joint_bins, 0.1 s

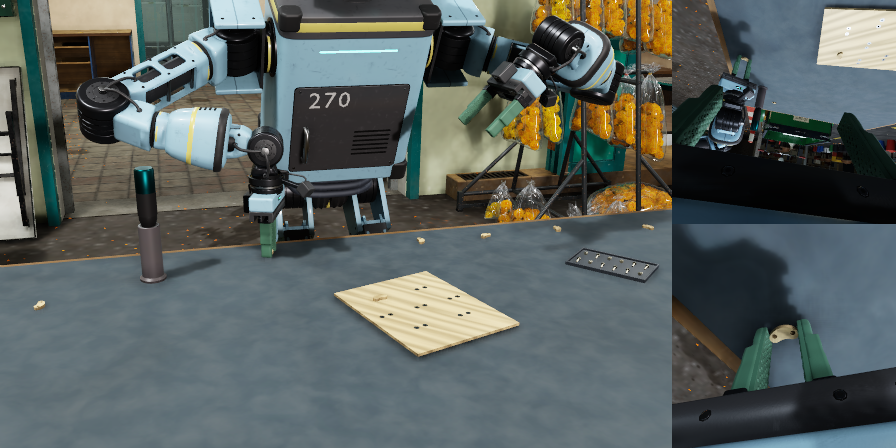R joints 89 58 -96 135 59 -80 12, 313 -227 12, 0 0 -100, 93 -37 0, 26. L joints 89 59 -50 120 110 -72 -34, 431 158 270, 0 -71 -71, 100 1 0, 110. Torso joints 412. Base. Camera 1618 -414 513, -92 23 -32, 24 97 0

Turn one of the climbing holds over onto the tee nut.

128 128 128 128 128 128 128 49 128 128 128 128 128 128 128 243 128 128 128 128
